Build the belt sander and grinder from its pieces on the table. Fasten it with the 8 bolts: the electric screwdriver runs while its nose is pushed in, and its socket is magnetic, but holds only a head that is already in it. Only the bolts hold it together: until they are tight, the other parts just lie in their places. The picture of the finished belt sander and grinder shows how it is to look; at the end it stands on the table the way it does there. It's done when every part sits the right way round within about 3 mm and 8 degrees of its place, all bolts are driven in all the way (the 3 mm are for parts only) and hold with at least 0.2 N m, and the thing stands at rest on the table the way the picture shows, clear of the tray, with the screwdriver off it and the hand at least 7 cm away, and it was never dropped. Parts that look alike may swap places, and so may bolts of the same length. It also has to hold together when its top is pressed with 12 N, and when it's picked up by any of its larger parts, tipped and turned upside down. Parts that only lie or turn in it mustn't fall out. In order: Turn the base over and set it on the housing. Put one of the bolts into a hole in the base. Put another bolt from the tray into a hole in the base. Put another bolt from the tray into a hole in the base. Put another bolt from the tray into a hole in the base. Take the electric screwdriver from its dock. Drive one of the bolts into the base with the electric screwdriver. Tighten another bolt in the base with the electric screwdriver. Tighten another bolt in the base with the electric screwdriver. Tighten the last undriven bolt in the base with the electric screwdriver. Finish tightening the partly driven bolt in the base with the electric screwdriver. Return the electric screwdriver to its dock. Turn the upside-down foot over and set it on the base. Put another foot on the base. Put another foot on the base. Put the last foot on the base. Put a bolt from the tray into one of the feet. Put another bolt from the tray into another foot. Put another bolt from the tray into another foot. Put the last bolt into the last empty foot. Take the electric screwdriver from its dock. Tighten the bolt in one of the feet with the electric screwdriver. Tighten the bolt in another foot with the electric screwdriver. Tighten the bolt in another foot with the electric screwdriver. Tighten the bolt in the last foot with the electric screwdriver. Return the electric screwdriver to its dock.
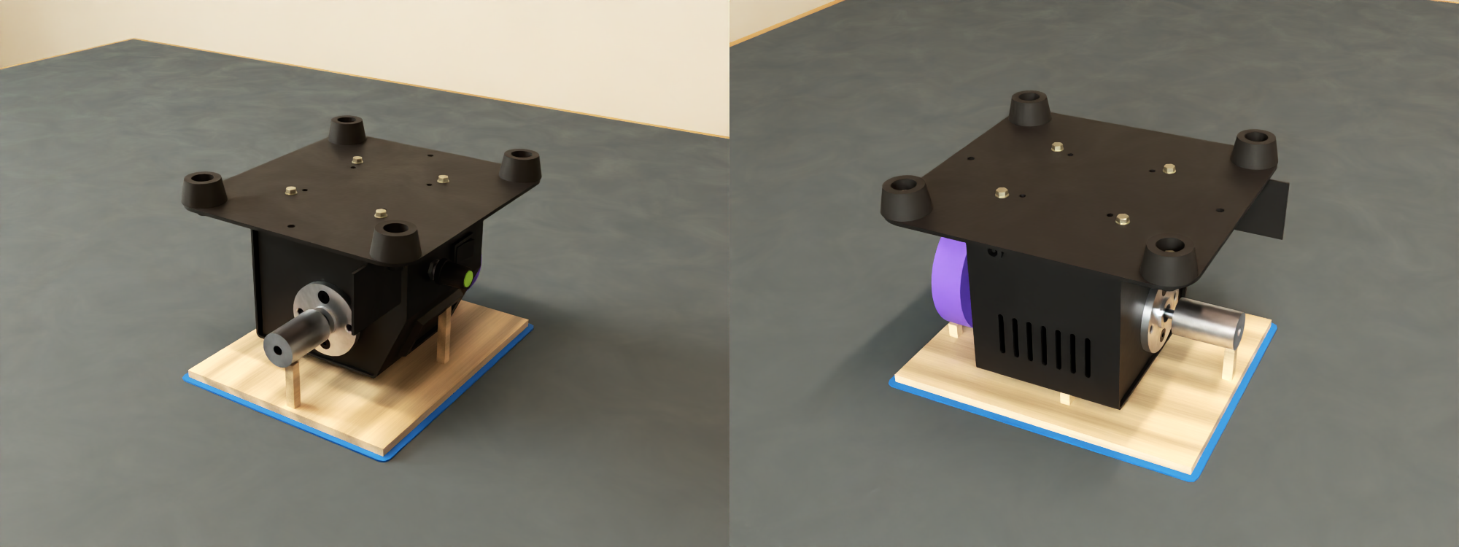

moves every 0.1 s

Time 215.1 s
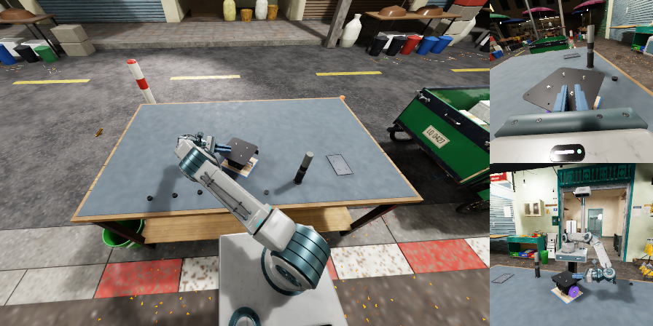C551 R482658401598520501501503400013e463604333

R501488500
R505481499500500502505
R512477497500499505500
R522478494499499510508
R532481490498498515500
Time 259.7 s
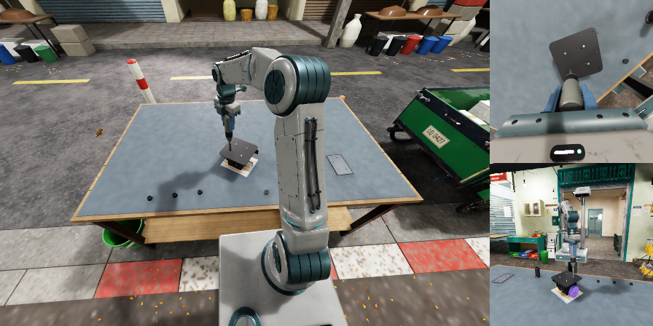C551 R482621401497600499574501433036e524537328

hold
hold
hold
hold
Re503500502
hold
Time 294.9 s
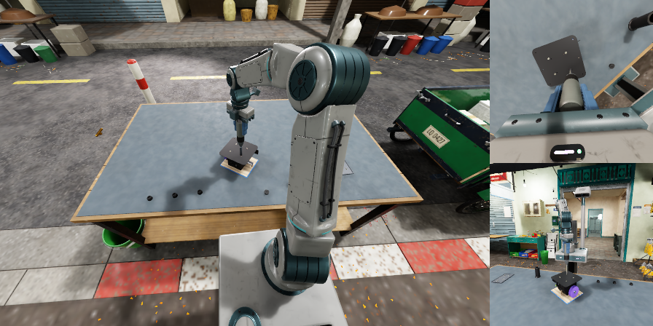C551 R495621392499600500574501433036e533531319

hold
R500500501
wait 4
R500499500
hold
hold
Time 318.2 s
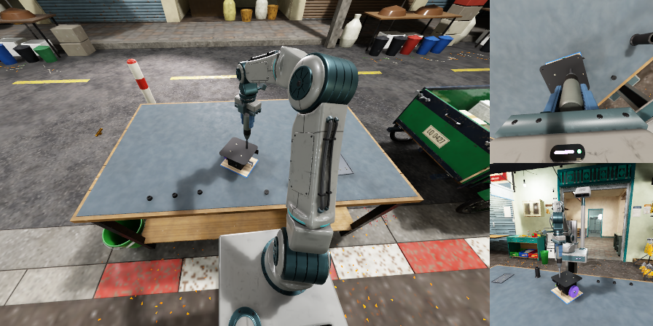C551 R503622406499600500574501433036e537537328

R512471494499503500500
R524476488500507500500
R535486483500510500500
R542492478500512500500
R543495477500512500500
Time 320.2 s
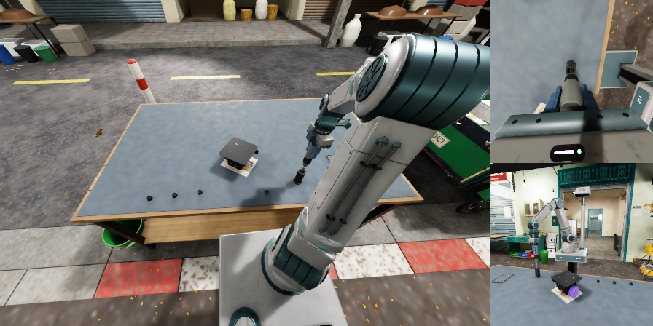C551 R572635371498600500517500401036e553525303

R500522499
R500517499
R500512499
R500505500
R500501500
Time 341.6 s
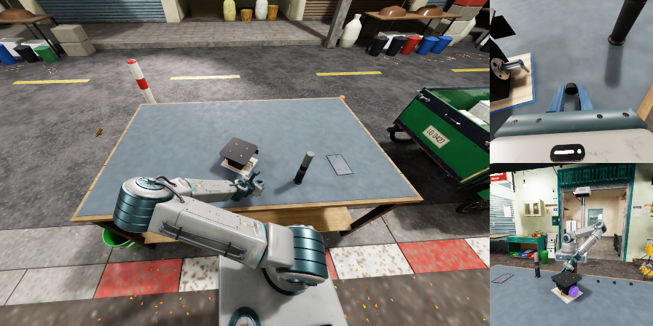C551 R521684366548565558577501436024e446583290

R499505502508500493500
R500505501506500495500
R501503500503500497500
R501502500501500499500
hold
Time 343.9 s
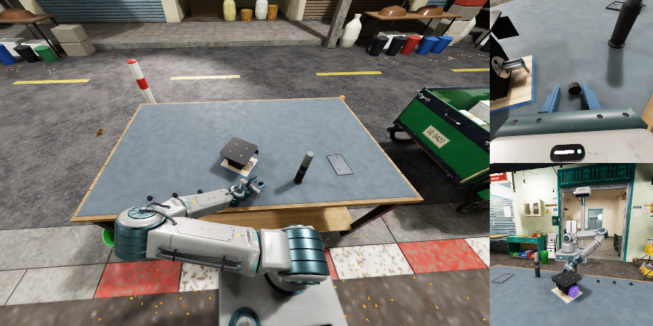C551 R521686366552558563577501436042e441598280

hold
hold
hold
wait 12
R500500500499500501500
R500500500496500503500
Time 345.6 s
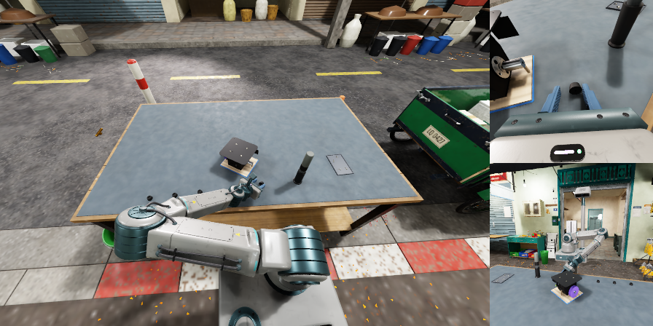C551 R521686366552558563577501436042e441597281

R501500500493500505500
R502501500489500509500
R502502499486500512500
R503501499483500515500
R503500499481500516500
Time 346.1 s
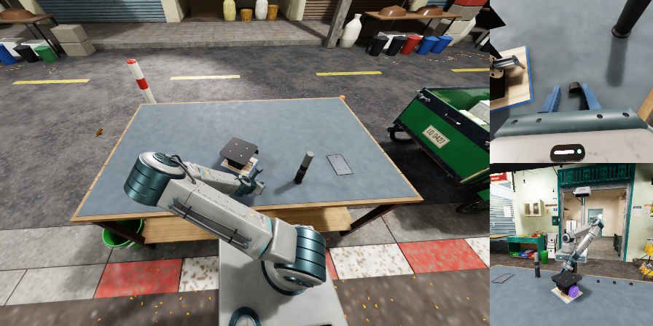C551 R521687366540578548577500436042e456570304

R502499499481500516500
R501499499482500516500
R501498499484500514500
R502498500485500513500
R501498498486500512500
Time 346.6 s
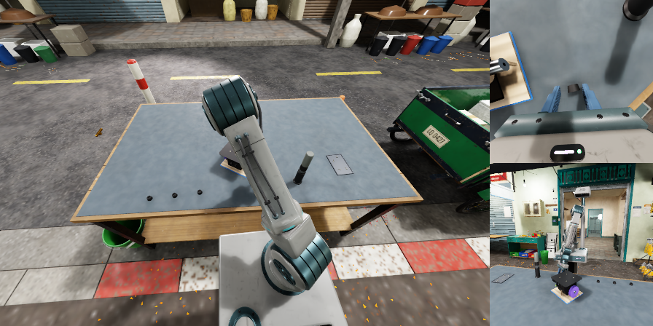C551 R522686365517596521577500436042e498546328

R501499499486499511500
R501501499486498511500
R501502500486498511500
R501503500484498512500e572512518
R499504500482497514500
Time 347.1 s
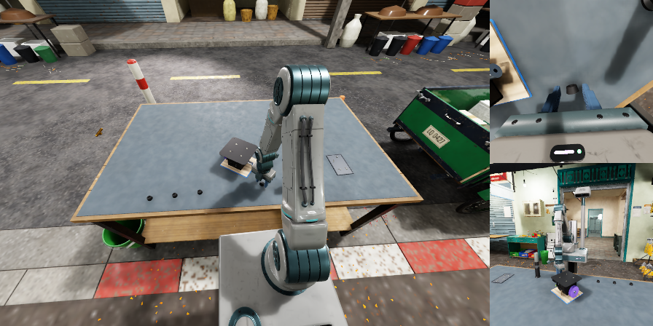C551 R523686365498600497578499438042e534545337

R500503501481497515500
R499501501482497515500
R498501500484498513500
R499501499486498511500
R499501500488498509500
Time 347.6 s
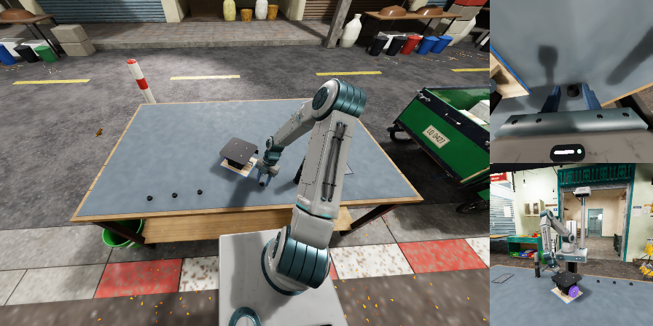C551 R523686365476591467581500442042e559558344

R500500500491498508500
R499500500493499506500
R500500500494499504500
R500500501496500503500
hold
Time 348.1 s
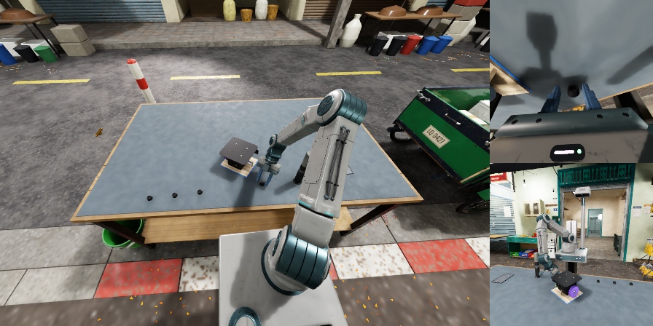C551 R523686366468584455583501444042e565565347

R500500500500500500500
hold
hold
hold
hold
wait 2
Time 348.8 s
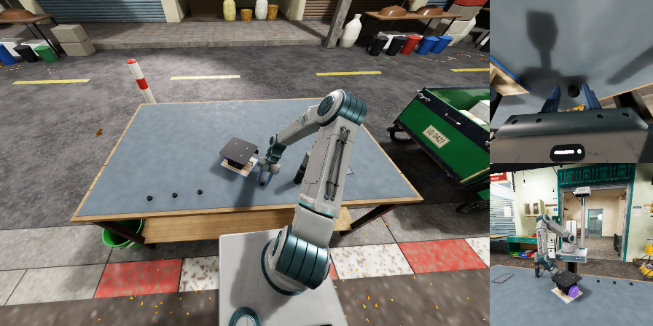C551 R523686366468584455583501444042e565565347

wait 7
R500501499500499500497
R501501498500497500507
R502501498500496500500
R502501499500496500500
R501501500500497500500
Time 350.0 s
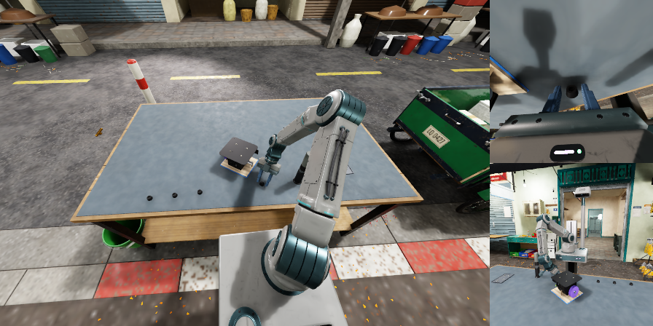C551 R523687365471584454585501448039e565566348

hold
R500500500500500500503
hold
R500500500500500500496
hold
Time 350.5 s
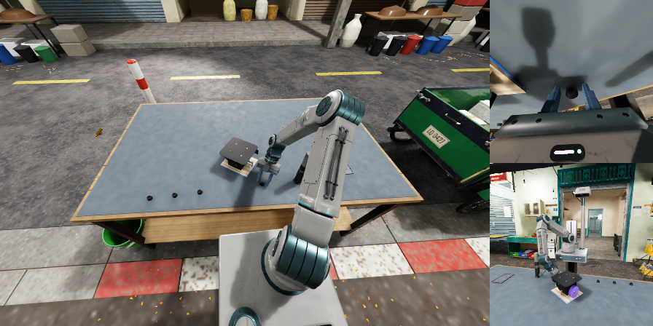C551 R523687365471584453586501449040e564566348

hold
hold
hold
hold
hold
hold
hold
R500500500500500500462
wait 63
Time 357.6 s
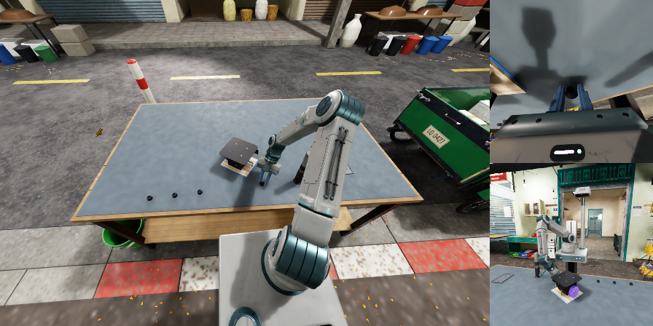C551 R523687365471584453586501449024e564566348

R500494500
R501485500
R500475499
R500466499
R498459500502501498500
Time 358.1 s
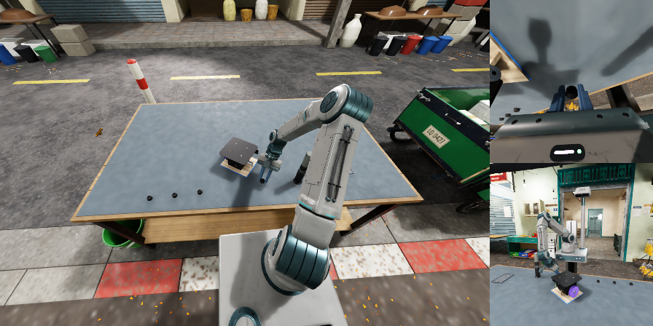C551 R523677365471584454586501449024e564559343

R497454502505502494500
R494459505510503488500
R490469508516505483500
R487476509520506480500
R487478509521506478500
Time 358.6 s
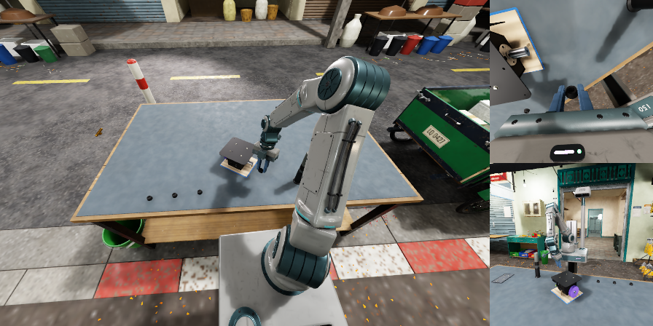C551 R519659368490596475581494442024e549538327

R487478510521506478500
R487478511521506478500
R487480511521506478500
R486482511521507478500
R487488511521507478500
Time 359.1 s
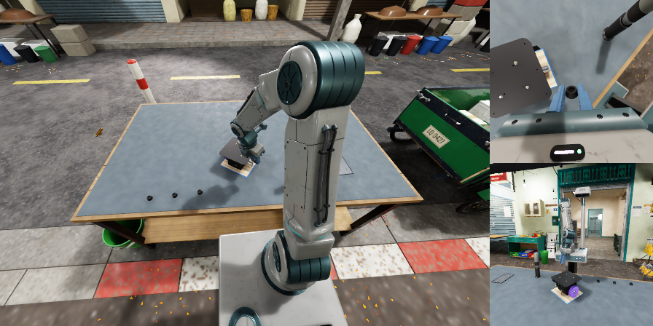C551 R513648374528595512570488429024e525528314

R487493511521507478500
R487497510521506478500
R486498510522506478500
R486499509521506478500
R487499508520506479500
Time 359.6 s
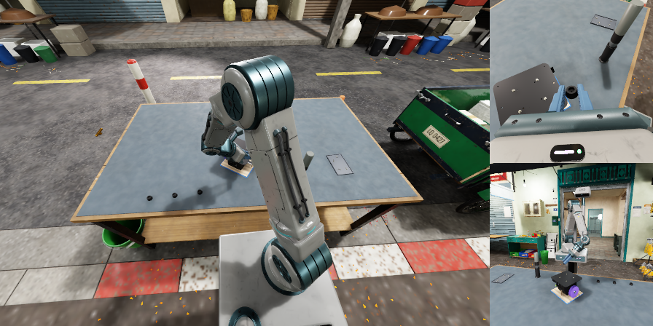C551 R505646379563567539557493418024e503536317

R488502506518506481500
R490505503516505484500
R492512502511504488500
R495519501506502494500
R498521500502501498500
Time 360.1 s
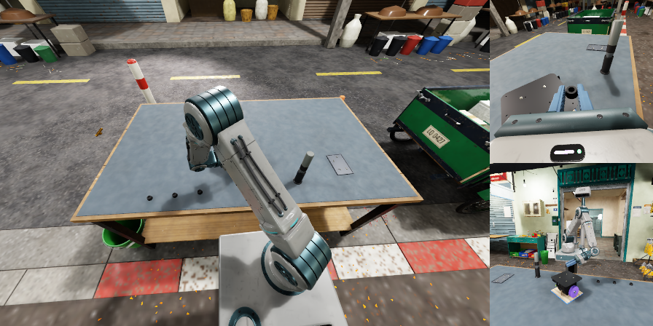C551 R500650381580539546550500413024e484551323

R500518499
R501511499
R501505500
hold
hold
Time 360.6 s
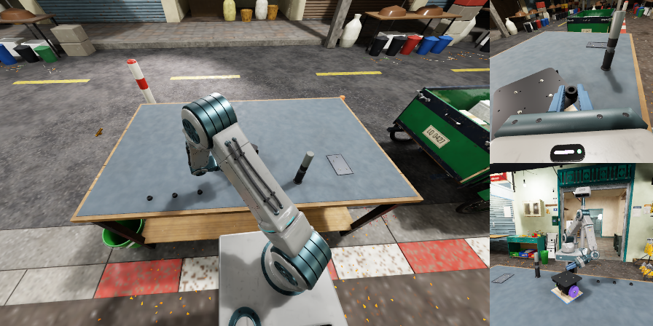C551 R500655381580538546549500413024e482555325

hold
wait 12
R500501500
R500504501
R500507501
R501507501500499499500
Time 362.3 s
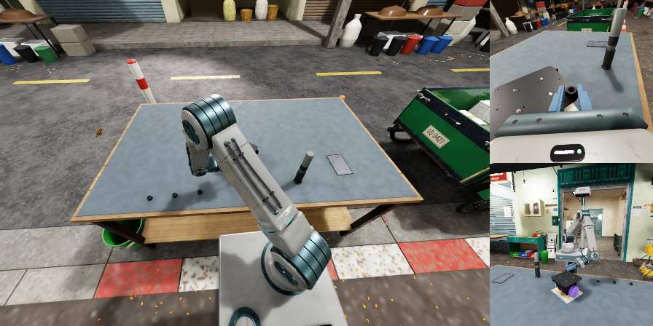C551 R500657381580538546549500413024e481556325

R501504500
R501502499
hold
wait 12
R500501501
hold
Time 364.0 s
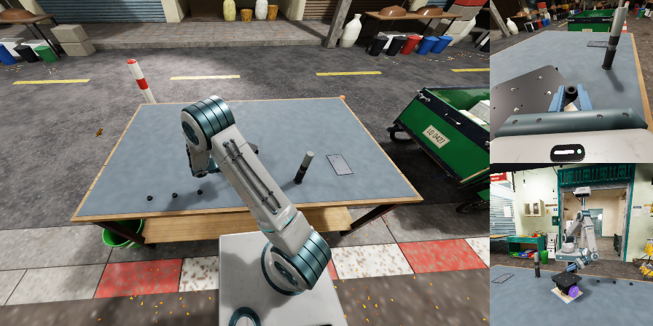C551 R501658381580538546550500413024e481557326

R499501500
R500501500
hold
hold
R500501500
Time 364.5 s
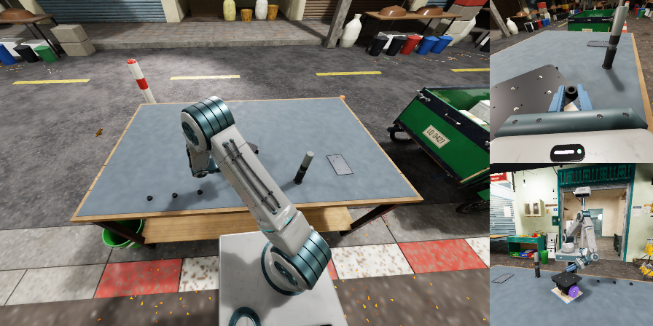C551 R501659382580538546550500413024e480558326

hold
R500501499
R500500500
hold
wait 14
R500500500500500500519
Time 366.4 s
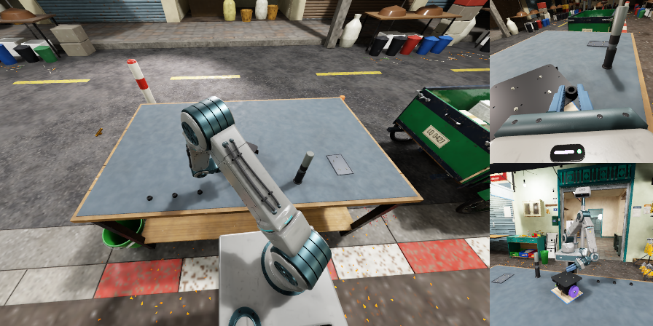C551 R501659382580538546550500413024e480558326

R500500499
hold
hold
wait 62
R500498500
R500491500
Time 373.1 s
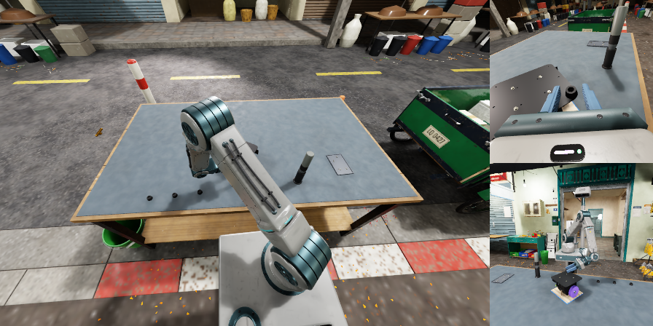C551 R501659381580537546550500413043e480558326

R499483499500501501500
R494478496499502505500
R486479493498503509504
R473488486495506516500
R462500480493508523500
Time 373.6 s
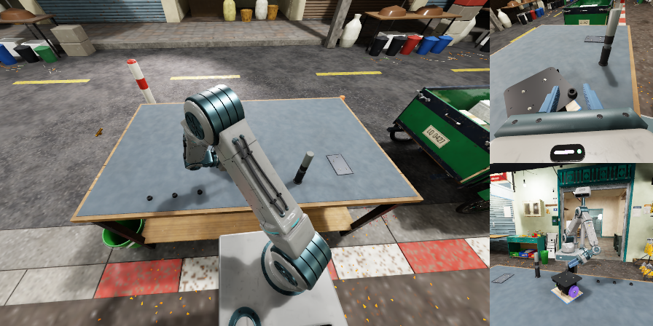C551 R494650378577550541545503411047e487548321

R457512478493509526500
R458521479493509526500
R457526480492509526500
R456527481492509526504
R455527480492509525500
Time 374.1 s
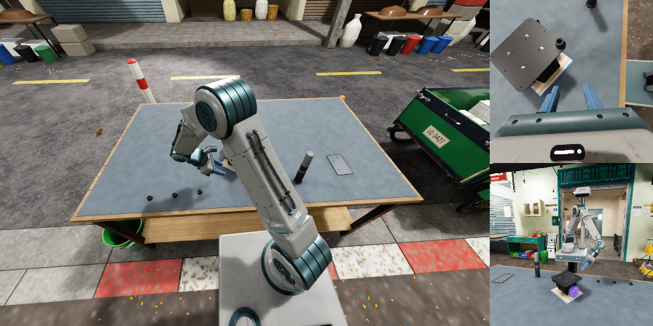C551 R472660367550584522528508404051e492545322

R456527480493509525500
R458526481493508524500
R461523481494508522500
R464521482494507519500
R468519484495506517500
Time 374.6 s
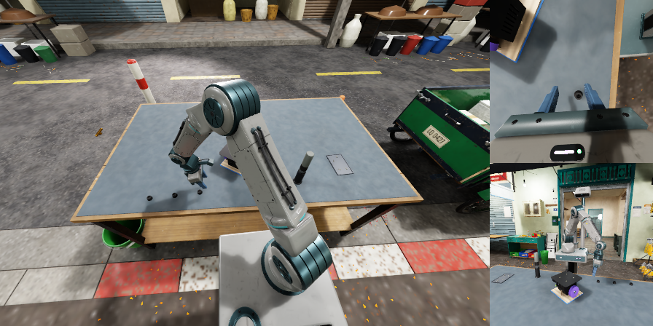C551 R450672357515599506511504401051e494548327

R476517489496505514500
R483516492497503511500
R491515497
R496513500499501502500
R499508501
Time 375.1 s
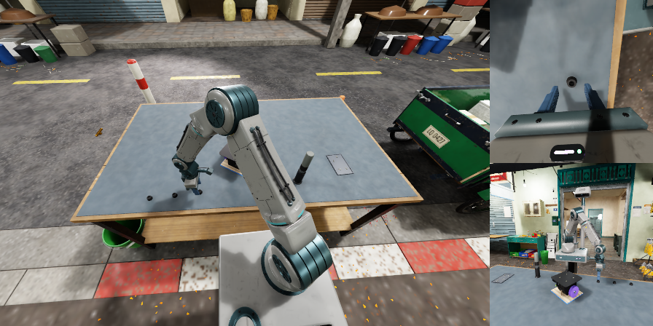C551 R442680354500600501505501400051e493553332

hold
hold
hold
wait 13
R500501500
R501505499
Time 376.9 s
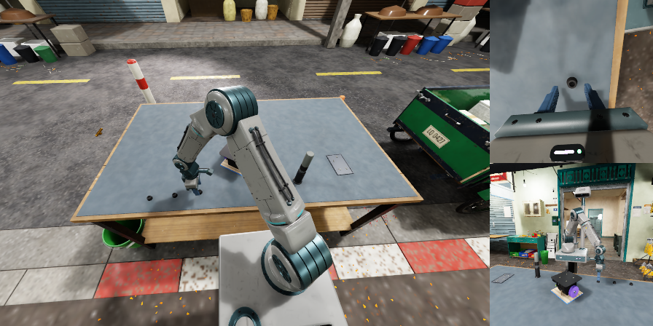C551 R442681354500600501505501400051e493553332

R502510499500500500492
R502512499
R501512500500500500493
R500510500
R500508500
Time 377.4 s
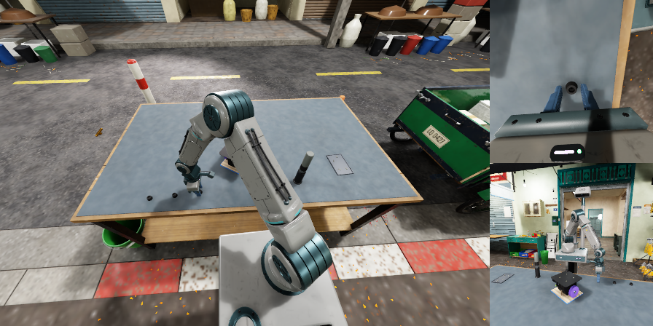C551 R443686354500600501505501400036e491556334

hold
hold
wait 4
R500500500
R500501500
R500502500
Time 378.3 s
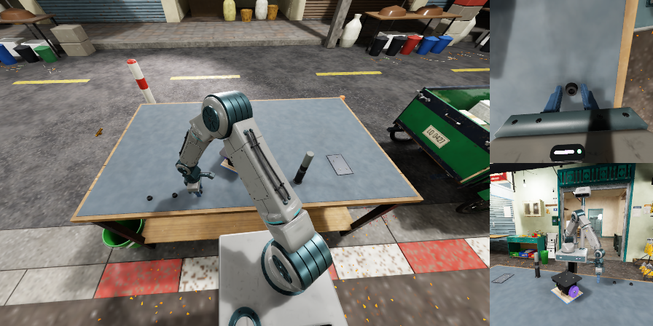C551 R443688354500600501505501400036e490557334

R500503500
R500503500
R500503499
hold
R500500500
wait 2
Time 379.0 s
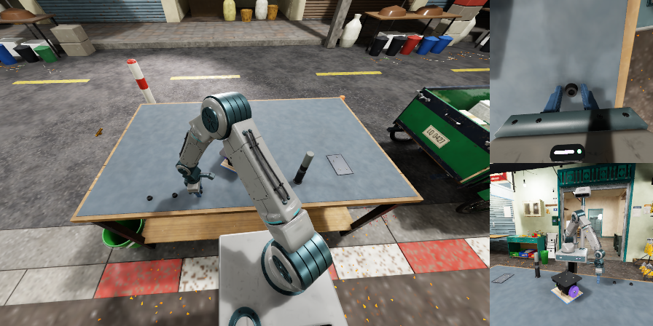C551 R442689354500600501505501400036e490558334

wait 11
R500500500500500500464
hold
R501500499
hold
hold
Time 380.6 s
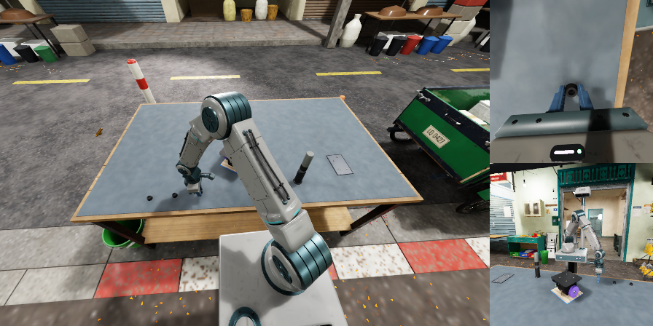C551 R443689354500600501505501400024e490558334

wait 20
R500498500
R500491500
R501482502500501500500
R507475510500506500500
R513471519500511500500
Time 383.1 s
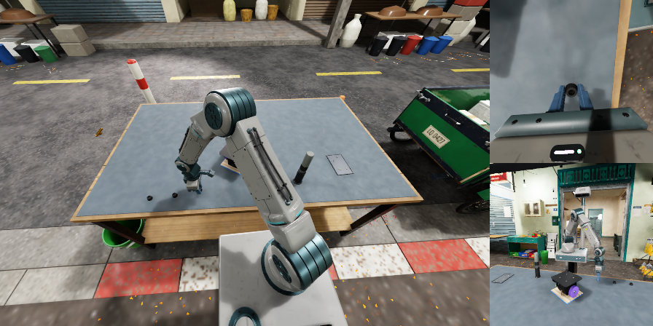C551 R444682355500600501502501400024e493554333

R518468527500516500500
R520467532500519500500
R521469536500520500500
R521470539500520500500
R521470538500520500500
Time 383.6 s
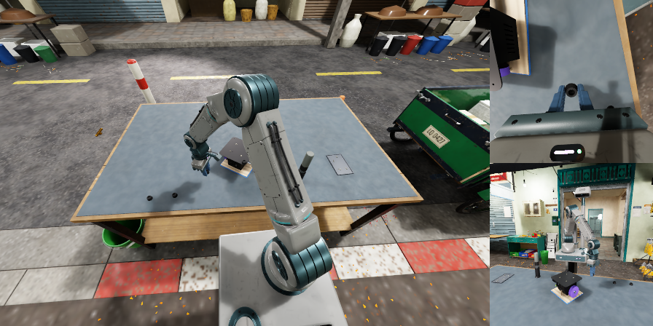C551 R454666372500600501469501405024e505546332

R521470537500520500500
R522472535500519500500
R523475533500518500500
R522483531500517500500
R519492529500516500500
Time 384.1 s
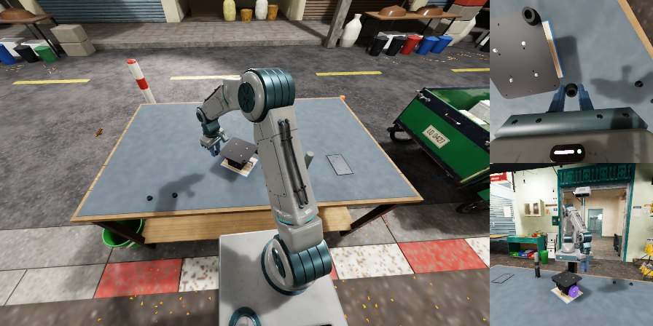C551 R466652391500600501438501421024e512544333

R514504523500512500500
R509512516500508500500
R505515507
R501514502
R500508500
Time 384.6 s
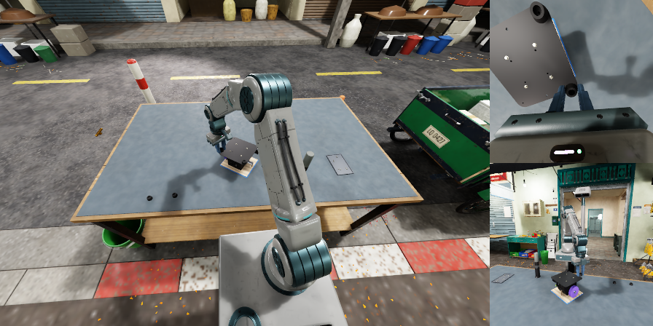C551 R470657398500600501429501430024e512549337

R500503499
hold
hold
R500500500
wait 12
R500502500
R500505500
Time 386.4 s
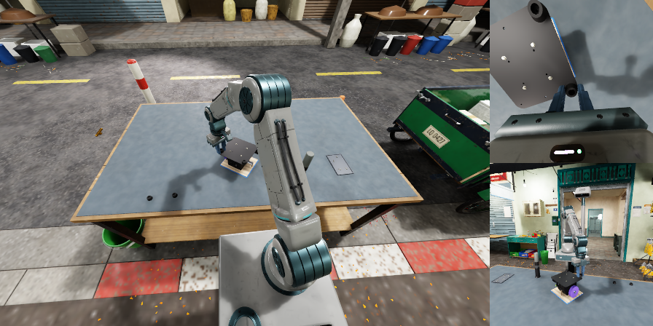C551 R470658398500600501429501430024e512549338

R500506500
R501505501500501499500
hold
R500501500500500500500
R500500500
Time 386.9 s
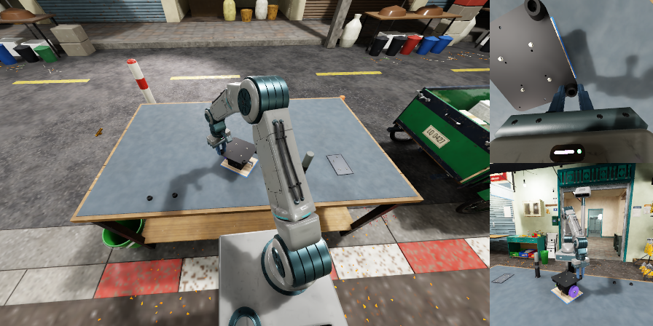C551 R470660398501600501428501430024e511550338

hold
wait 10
R499500500
hold
R500501500
R500501500
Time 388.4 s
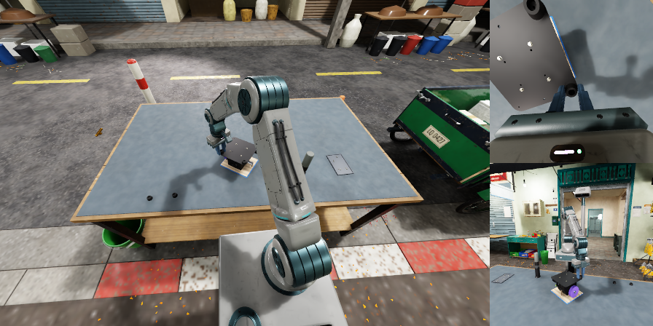C551 R470660398501600501428501430024e511550338

R500502499
hold
R501501500
R501501500
R501501500
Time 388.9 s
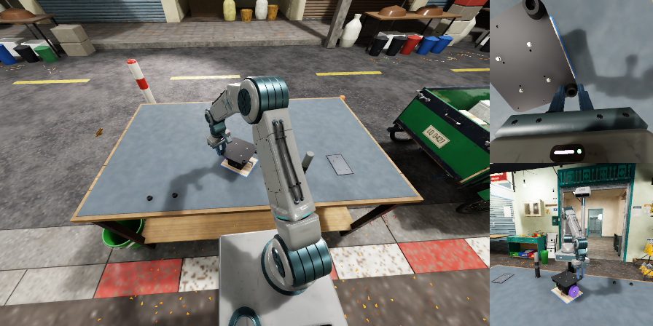C551 R470661398501600501428501430024e511551339

R501501500
R500500500
hold
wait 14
R501500500500500500518
hold
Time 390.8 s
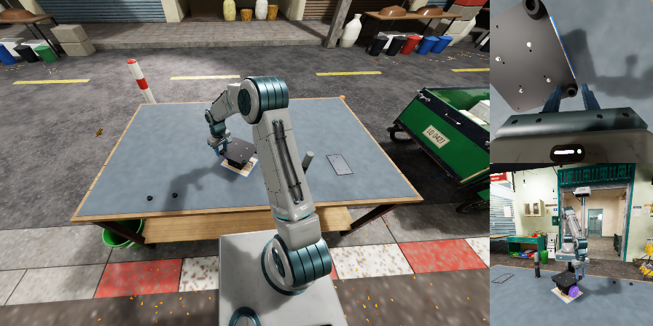C551 R470661398501600501429501430042e511551339

hold
hold
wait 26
R499493500
R499484499
R495479495500503500500
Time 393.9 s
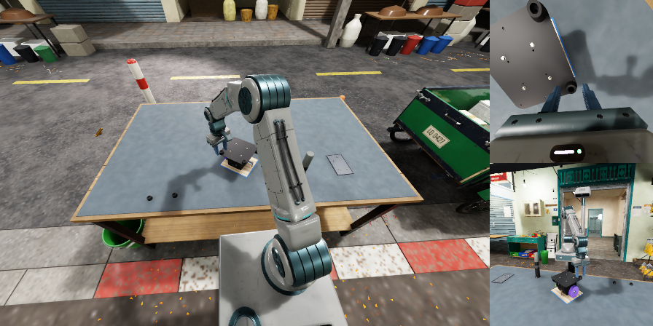C551 R470657397501600501428501430042e511549337

R489479490500506500505
R478487481500511500500
R467497474500517500500
R462508469500520500500
R461514468500520500500
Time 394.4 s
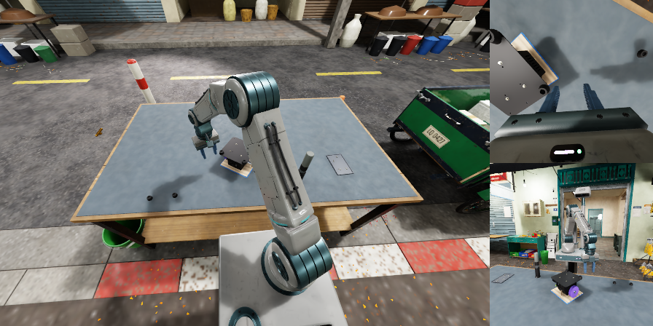C551 R455655385501600501412502452047e504546330

R464518468500520500500
R464519469500520500500
R464519470500519500500
R464518470500519500504
R463518471500520500500
